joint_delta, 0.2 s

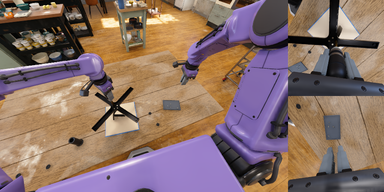R joints 154 6 -19 109 19 -52 91, 461 -380 281, 1 0 -100, 98 -17 1, 13. L joints 123 31 63 106 -39 -89 36, 460 90 309, 0 0 -100, 82 57 0, 35. Torso joints 806. Base. Camera 119 -19 750, 54 -15 -83, -27 -96 0

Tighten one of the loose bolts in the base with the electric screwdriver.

R503500499503500501499500 L513502503503515491503490 B500500500
